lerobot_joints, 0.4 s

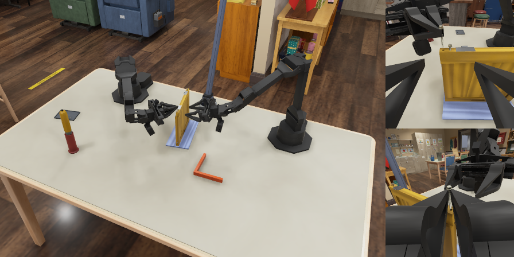R joints 36 46 55 85 101 79, 354 -11 988, -74 67 -5, 67 74 -1, 2. L joints 46 2 121 113 33 50, 324 45 967, 21 -94 -28, -98 -19 -7, 64. Camera 1441 582 1843, -71 -33 -62, -43 90 0
{"right_j1.pos": 35.9, "right_j2.pos": 45.5, "right_j3.pos": 55.3, "right_j4.pos": 84.6, "right_j5.pos": 101.4, "right_j6.pos": 78.7, "right_grip.pos": 3, "left_j1.pos": 46.4, "left_j2.pos": 2.0, "left_j3.pos": 120.7, "left_j4.pos": 112.7, "left_j5.pos": 32.6, "left_j6.pos": 49.9, "left_grip.pos": 97}

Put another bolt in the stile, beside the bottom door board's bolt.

{"right_j1.pos": 36.0, "right_j2.pos": 45.5, "right_j3.pos": 55.2, "right_j4.pos": 84.0, "right_j5.pos": 101.3, "right_j6.pos": 78.6, "right_grip.pos": 0, "left_j1.pos": 46.4, "left_j2.pos": 2.0, "left_j3.pos": 120.7, "left_j4.pos": 112.7, "left_j5.pos": 32.6, "left_j6.pos": 49.9, "left_grip.pos": 97}
